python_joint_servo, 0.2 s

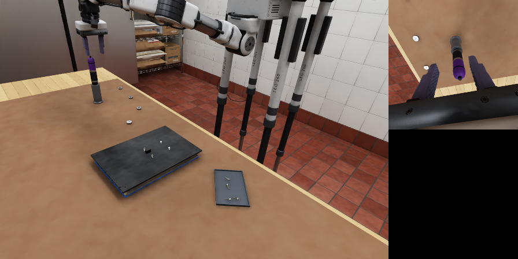R joints 3 111 96 70 67 87 17, 714 -410 261, 0 -10 -100, 100 0 0, 52. Torso joints 614. Base. Camera 1101 641 529, -59 -61 -52, -74 67 6
arm.servo_j([0.061, 1.933, 1.672, 1.219, 1.171, 1.510, 0.299])
arm.gripper.move(0.052)
torso.move(0.614)
base.move(0.000, 0.000, 0.000)

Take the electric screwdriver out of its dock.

arm.servo_j([0.254, 1.910, 1.734, 0.990, 1.192, 1.607, 0.340])
